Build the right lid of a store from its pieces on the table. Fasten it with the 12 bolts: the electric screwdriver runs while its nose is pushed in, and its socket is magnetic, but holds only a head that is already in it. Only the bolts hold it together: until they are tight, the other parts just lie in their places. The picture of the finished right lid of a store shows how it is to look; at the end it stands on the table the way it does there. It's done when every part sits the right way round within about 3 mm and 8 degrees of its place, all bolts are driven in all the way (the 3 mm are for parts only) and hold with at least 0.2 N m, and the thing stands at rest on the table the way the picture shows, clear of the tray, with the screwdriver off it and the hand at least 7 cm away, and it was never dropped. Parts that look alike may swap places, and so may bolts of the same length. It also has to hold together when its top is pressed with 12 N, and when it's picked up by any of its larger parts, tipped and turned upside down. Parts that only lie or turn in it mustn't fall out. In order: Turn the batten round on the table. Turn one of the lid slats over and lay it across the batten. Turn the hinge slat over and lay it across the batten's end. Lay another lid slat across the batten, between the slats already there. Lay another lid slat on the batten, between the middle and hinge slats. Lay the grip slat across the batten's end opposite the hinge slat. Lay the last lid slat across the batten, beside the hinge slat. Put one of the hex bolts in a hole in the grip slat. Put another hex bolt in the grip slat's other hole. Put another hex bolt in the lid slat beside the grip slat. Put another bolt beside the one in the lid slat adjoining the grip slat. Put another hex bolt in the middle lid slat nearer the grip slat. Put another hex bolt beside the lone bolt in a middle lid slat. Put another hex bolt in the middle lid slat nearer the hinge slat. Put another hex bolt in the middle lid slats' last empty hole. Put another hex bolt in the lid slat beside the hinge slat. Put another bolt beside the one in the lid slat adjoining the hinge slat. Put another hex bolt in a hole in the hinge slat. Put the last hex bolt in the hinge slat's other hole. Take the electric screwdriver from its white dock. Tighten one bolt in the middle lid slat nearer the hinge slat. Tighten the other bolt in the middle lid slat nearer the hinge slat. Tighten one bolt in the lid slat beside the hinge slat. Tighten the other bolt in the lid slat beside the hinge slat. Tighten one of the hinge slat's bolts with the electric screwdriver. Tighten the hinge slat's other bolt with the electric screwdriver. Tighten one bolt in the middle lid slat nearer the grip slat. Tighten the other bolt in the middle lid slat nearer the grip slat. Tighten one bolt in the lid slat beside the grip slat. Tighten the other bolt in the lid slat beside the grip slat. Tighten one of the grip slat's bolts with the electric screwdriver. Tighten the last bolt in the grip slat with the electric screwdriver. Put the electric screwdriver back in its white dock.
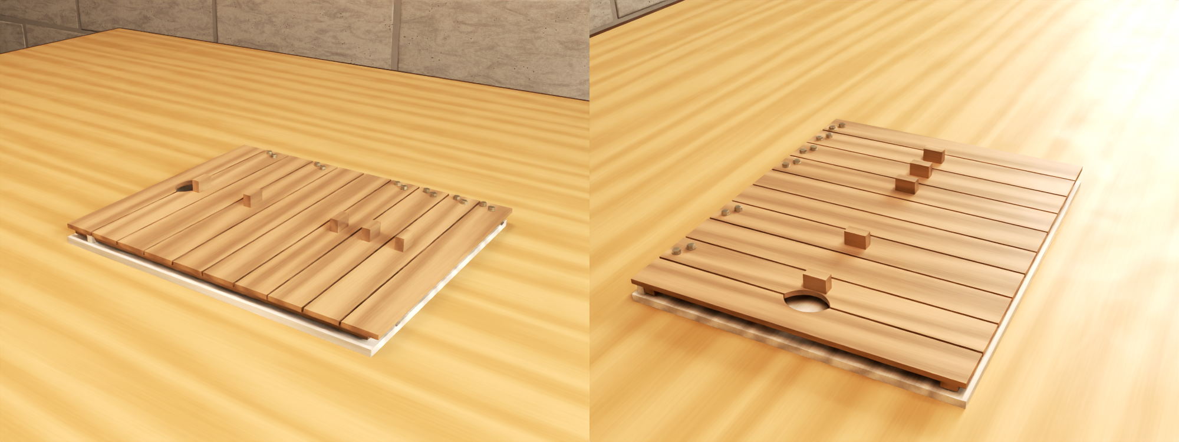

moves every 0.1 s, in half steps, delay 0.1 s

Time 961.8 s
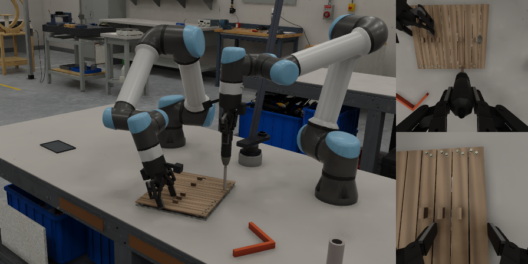C517 R482668605534594493462507408085 L531619630498600500538501592034

L500510500
hold
L500508500
hold
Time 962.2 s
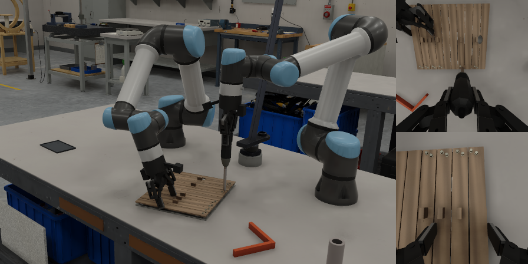C517 R482668605534594493462507408085 L531620630498600499538501592034

hold
L502506501
hold
hold
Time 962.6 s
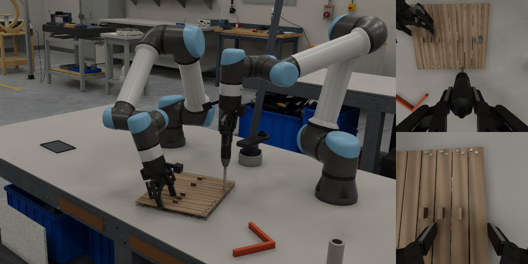C517 R482668605534594493462507408085 L531621630498600499538501592034

L500508500
hold
hold
hold
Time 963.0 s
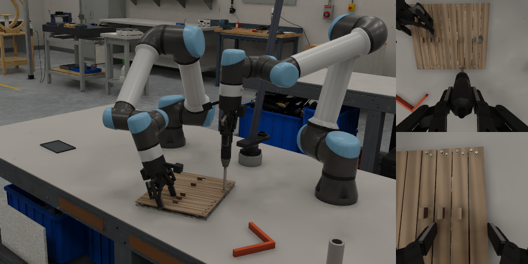C517 R482668605534594493462507408085 L531621630498600499538501592034

hold
L500508500
hold
hold
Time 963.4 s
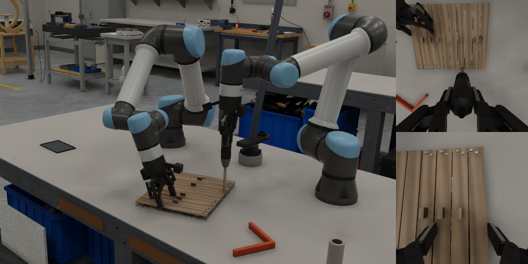C517 R482668605534594493462506408085 L531621630498600499538501592034

L502508501
hold
hold
L500508500
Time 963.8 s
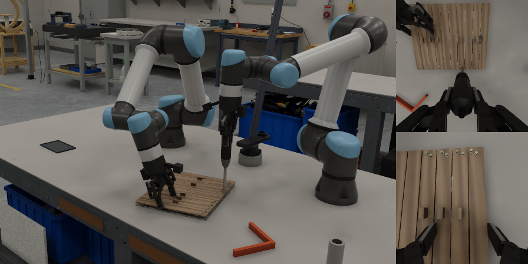C517 R482668605534594493462506408085 L531621630498600499538501592034

hold
hold
L502510501
hold
